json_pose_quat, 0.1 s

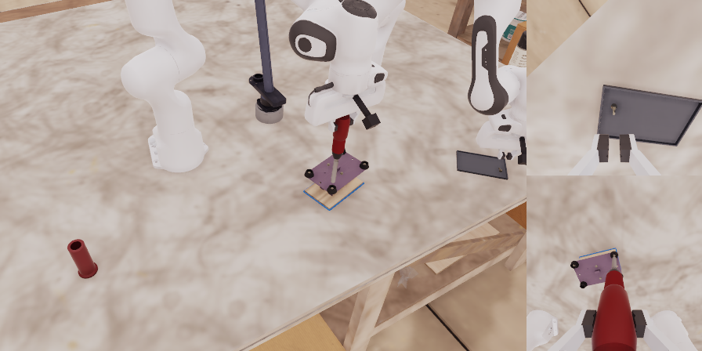R 467 -67 1064, 0 0 -100, 0 -100 0, 37. L 596 490 821, 0 0 -100, -58 -81 0, 11. Camera 1107 -635 1705, -63 34 -70, 48 88 0
{"right": {"position": [0.467, -0.067, 1.064], "rotation": [0.002, -1.000, -0.001, -0.002], "gripper": 0.037}, "left": {"position": [0.596, 0.490, 0.821], "rotation": [0.000, -0.952, 0.306, -0.001], "gripper": 0.011}}

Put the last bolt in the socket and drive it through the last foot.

{"right": {"position": [0.467, -0.067, 1.065], "gripper": 0.027}}
